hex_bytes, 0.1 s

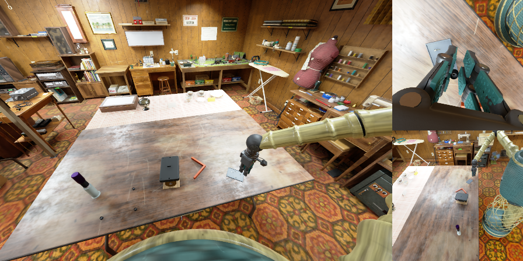R 289 678 452, 1 100 0, -78 1 -62, 14. Camera 1591, 0 63 77, 100 0 0

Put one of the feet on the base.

7778F57D9800800800EE0
